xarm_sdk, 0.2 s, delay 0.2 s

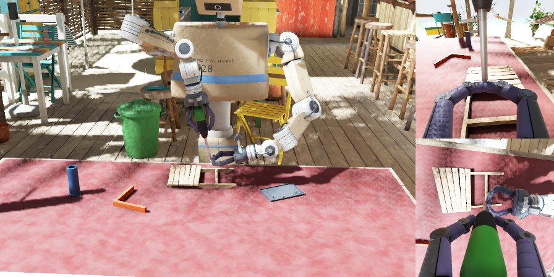R 346 -54 230, 0 22 -98, 0 98 22, 28, tips 0 -22 146, 0 22 146. L 349 -23 95, 0 -97 -24, -100 0 0, 0, tips 0 5 129, 0 -5 129. Base. Camera 1936 49 828, -93 -5 -37, -5 100 0
right.set_servo_cartesian([345.9, -53.7, 229.9, 167.6, 0.0, 179.9])
right.set_gripper_position(188)
right.move_thumb(0.0, -22.3, 145.6)
right.move_index(0.0, 22.2, 146.4)
left.set_servo_cartesian([349.2, -22.6, 94.7, -179.6, -75.9, -90.2])
left.set_gripper_position(0)
left.move_thumb(0.0, 4.6, 128.9)
left.move_index(0.0, -4.6, 129.4)
base.move(0.0, 0.0, 0.0)

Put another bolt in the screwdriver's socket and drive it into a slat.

right.set_servo_cartesian([345.9, -53.9, 233.9, 167.5, 0.1, 179.9])
right.set_gripper_position(87)
right.move_thumb(0.0, 5.0, 133.2)
right.move_index(0.0, -17.7, 124.5)
left.set_servo_cartesian([349.2, -23.2, 96.1, -179.6, -75.9, -90.2])
left.set_gripper_position(2)
left.move_thumb(0.0, -5.0, 122.7)
left.move_index(0.0, 10.6, 119.1)
base.move(0.0, 0.2, 0.0)
